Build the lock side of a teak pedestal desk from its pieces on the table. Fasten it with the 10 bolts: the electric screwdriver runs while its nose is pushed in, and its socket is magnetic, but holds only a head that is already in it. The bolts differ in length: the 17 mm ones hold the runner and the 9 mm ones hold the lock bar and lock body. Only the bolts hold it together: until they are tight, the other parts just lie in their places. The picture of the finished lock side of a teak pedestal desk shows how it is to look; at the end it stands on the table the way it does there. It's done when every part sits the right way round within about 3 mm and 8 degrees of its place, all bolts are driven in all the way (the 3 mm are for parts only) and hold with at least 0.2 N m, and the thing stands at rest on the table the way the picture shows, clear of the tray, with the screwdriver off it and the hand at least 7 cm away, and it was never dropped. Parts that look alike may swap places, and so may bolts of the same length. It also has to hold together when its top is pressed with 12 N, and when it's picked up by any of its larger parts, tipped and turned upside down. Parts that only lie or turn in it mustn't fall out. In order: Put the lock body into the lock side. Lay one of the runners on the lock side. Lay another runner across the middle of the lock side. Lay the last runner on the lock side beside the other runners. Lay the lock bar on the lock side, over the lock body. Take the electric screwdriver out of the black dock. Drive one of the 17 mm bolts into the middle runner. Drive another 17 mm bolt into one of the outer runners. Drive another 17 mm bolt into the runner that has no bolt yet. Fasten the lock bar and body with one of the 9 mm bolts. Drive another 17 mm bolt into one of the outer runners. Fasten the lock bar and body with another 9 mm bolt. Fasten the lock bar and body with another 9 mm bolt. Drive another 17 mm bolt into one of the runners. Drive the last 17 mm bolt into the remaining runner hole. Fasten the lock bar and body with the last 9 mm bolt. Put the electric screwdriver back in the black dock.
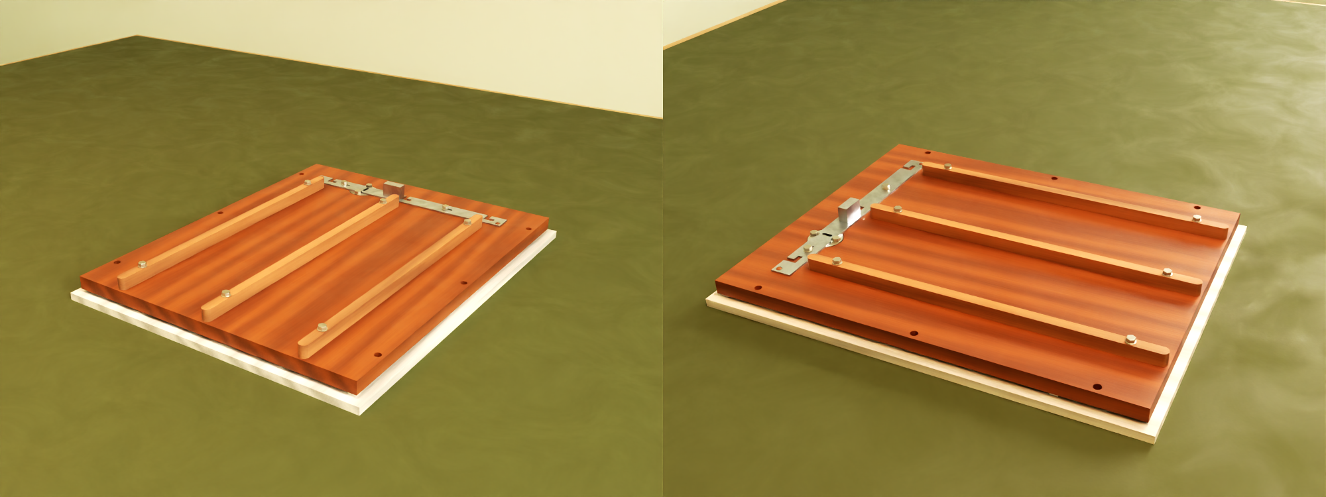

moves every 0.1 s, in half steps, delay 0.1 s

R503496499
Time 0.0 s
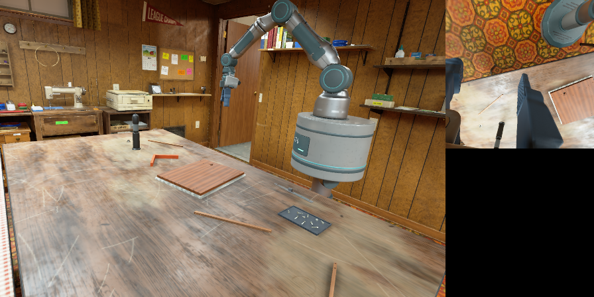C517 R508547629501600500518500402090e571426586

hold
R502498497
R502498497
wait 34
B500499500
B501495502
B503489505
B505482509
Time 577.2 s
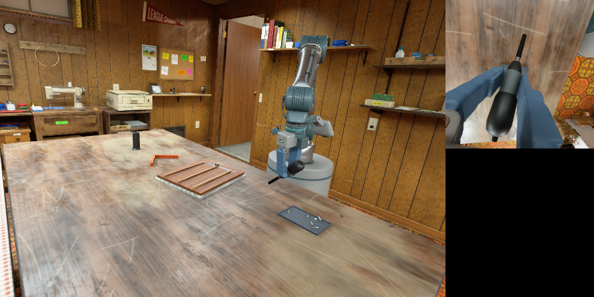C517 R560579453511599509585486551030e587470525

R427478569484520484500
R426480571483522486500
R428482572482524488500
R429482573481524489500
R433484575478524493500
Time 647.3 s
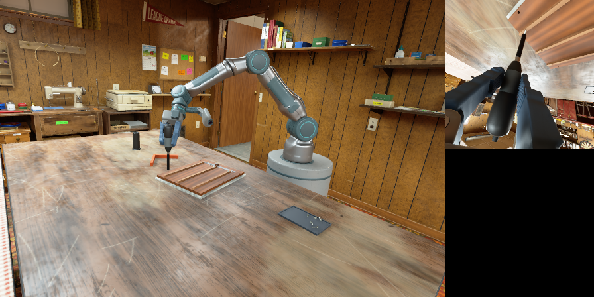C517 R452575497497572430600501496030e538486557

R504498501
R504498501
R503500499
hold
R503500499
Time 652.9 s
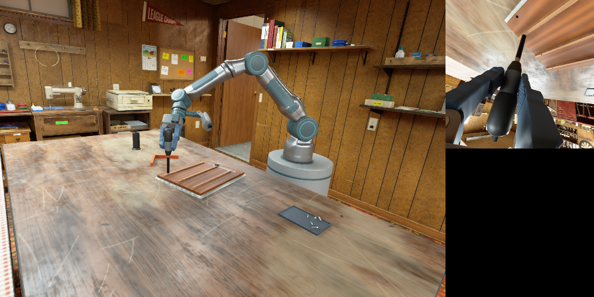C517 R452579497497572430600501496030e537487556

hold
hold
hold
R502504497
hold
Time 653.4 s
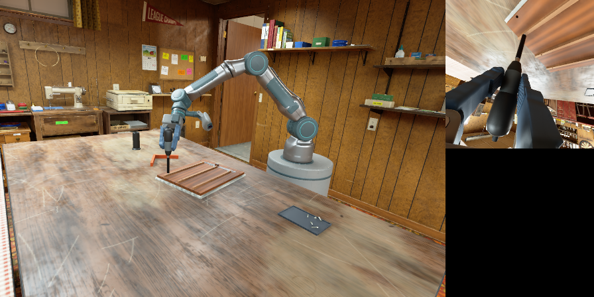C517 R452579497497572430600501496030e537487556

hold
R503504499
hold
hold
hold
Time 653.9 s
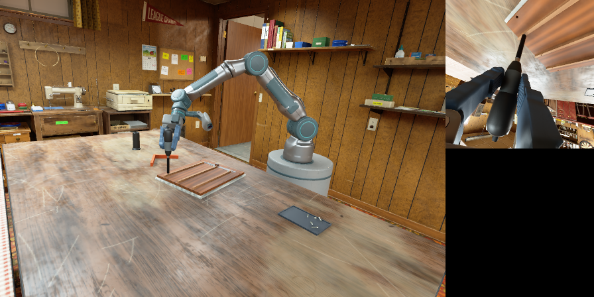C517 R452580497497572430600501496030e536487556

R504506498
hold
hold
R501502498
hold
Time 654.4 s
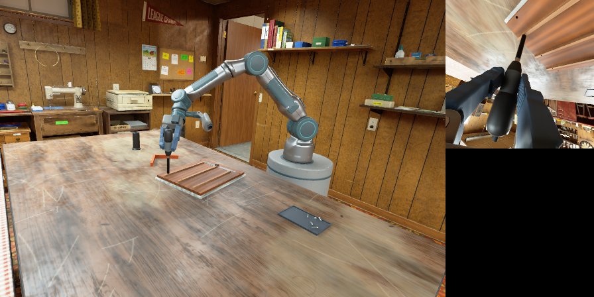C517 R452580497496572430600501496030e536487556

R503504499
hold
hold
R502504497
hold
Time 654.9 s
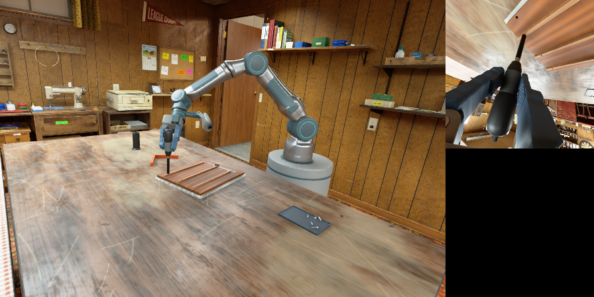C517 R452580497497572430600501496030e536487556

hold
R503504499
hold
hold
hold
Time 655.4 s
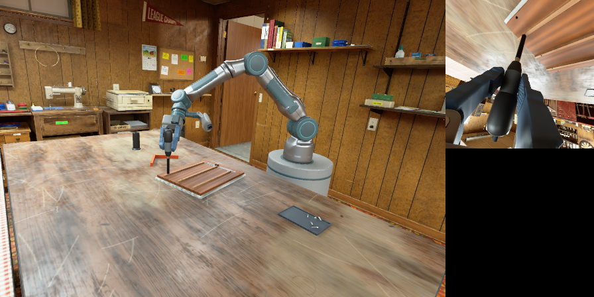C517 R452580497497572430600501496030e536488556

hold
R504504498
hold
hold
R501504498
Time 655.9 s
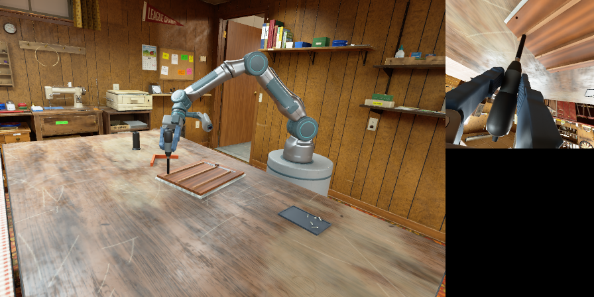C517 R452580497496572430600501496030e536487556

hold
hold
hold
hold
hold
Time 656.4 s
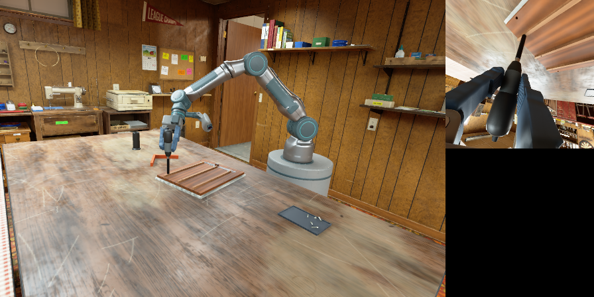C517 R452580497497572430600501496030e536488556

hold
hold
hold
hold
hold
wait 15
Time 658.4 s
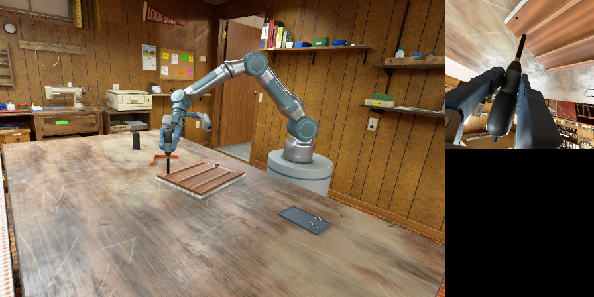C517 R452580497497572430600501496030e536488556

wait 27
R504490498
R504472498
R507450497
R512430496502502501500
R533434483506502499500
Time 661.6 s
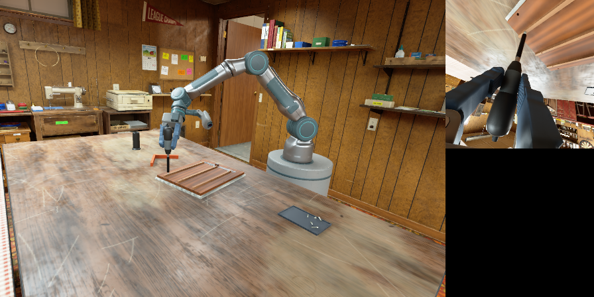C517 R452574496497572430600501496030e540484557

R558452464507502493500
R573474448511502488500
R579486442513502484500
R583492440516502484500
R585496441516502484500
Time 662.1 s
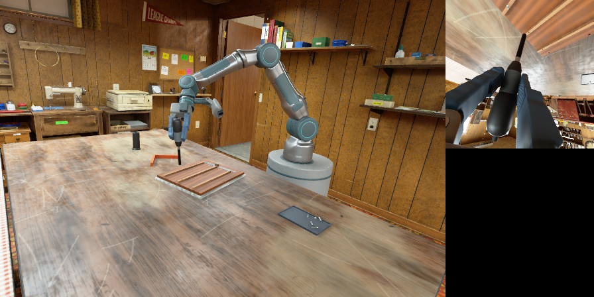C517 R468566486502578437599492493030e551476551

R588498441516504487500
R586500440516504487500
R586502437518504488500
R583502437518504491500
R588504441517506492500
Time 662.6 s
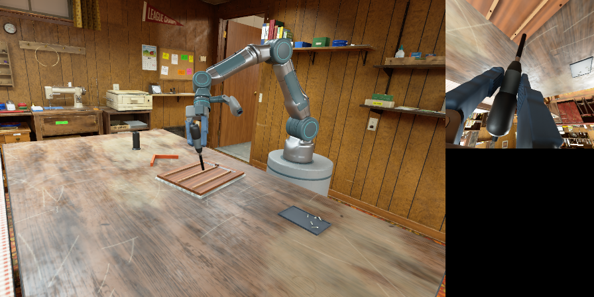C517 R491568468509587452597482486030e561473542

R593502447517506492500
R592504449518506495500
R589508446518506498500
R586508444516506498500
R583504445514506500500
